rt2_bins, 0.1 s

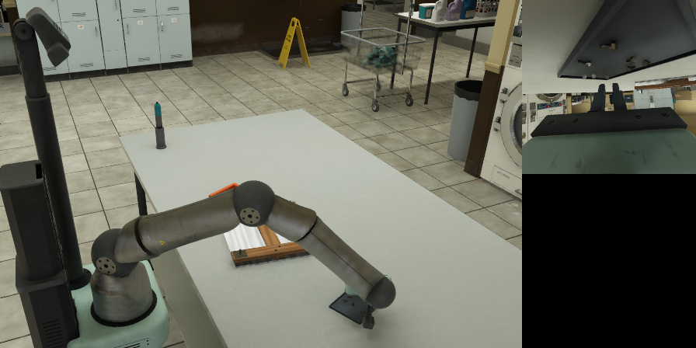R 653 -155 33, 35 77 -53, -91 41 0, 13. Base. Camera -37 -1059 919, 35 82 -45, 92 -39 0

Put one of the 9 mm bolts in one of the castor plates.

0 128 127 126 128 128 128 226 128 128 128
